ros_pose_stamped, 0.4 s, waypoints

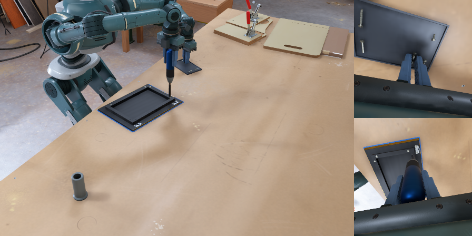R 503 -73 213, 0 -1 -100, 99 -17 0, 35. L 380 317 15, 0 0 -100, -92 39 0, 9. Base. Camera 1247 -1395 991, -39 72 -58, 88 48 2
right_pose: {position: {x: 0.5033, y: -0.0732, z: 0.2129}, orientation: {x: 0.764, y: 0.645, z: -0.004, w: 0.005}}
right_gripper: {position: 0.0350}
left_pose: {position: {x: 0.3798, y: 0.3168, z: 0.0150}, orientation: {x: -0.550, y: 0.835, z: 0.001, w: 0.001}}
left_gripper: {position: 0.0086}
base: {forward: 0.0000, left: 0.0000, turn_left: 0.000}

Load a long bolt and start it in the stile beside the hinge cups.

right_pose: {position: {x: 0.5034, y: -0.0734, z: 0.2150}, orientation: {x: 0.765, y: 0.644, z: -0.001, w: -0.001}}
right_gripper: {position: 0.0000}
left_pose: {position: {x: 0.3797, y: 0.3164, z: 0.0140}, orientation: {x: -0.556, y: 0.831, z: -0.002, w: 0.000}}
left_gripper: {position: 0.0000}
base: {forward: 0.0000, left: -0.0001, turn_left: 0.000}
